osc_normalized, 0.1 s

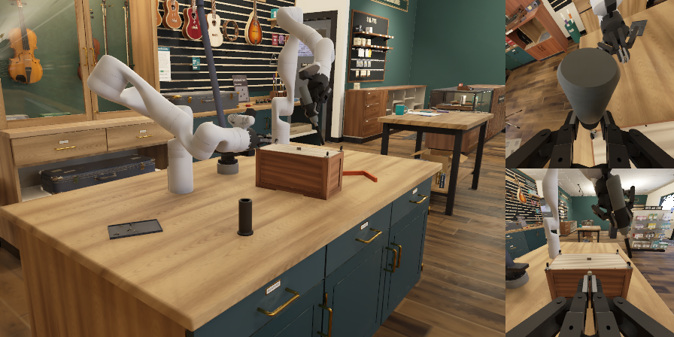R 416 -255 239, -9 99 -11, 100 9 0, 3. L 484 -74 328, 26 -70 -67, -92 1 -38, 30. Camera 1226 -1304 464, -62 75 -24, 77 64 1

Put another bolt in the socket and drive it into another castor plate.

[0.000, 0.001, 0.000, 0.000, 0.000, 0.000, 0.93, -0.043, -0.096, 0.063, -0.015, 0.067, 0.027, 1.00]
